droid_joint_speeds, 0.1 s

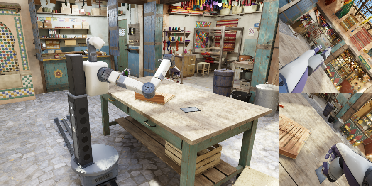R joints 54 61 -13 92 68 -96 1, 558 -459 252, 0 0 -100, 99 17 0, 2, tips 17 35 106, 18 59 108, 6 43 74, -10 40 66, -21 39 60. L joints 35 30 3 57 130 -34 -13, 746 417 170, 59 -78 19, -77 -62 -17, 47, tips 69 -88 86, 34 -144 96, 5 -156 99, -23 -148 93, -49 -122 84. Torso joints 579. Base. Camera -694 -1506 609, 62 74 -28, 77 -64 -1

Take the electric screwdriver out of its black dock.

[0.00, 0.00, 0.00, 0.00, 0.00, 0.00, 0.00, 0.99, 0.000, 0.000, 0.000, 0.000, 0.000, 0.000, 0.000, 0.000, 0.000, 0.000, 0.000, 0.000, 0.000, 0.000, 0.000, 0.00, 0.00, 0.00, 0.00, 0.00, 0.00, 0.00, 0.73, -0.010, -0.030, -0.020, -0.050, 0.236, 0.096, 0.000, 0.200, 0.130, 0.019, 0.112, 0.110, 0.008, 0.031, 0.039, 0.000, 0.000, 0.000, 0.00]
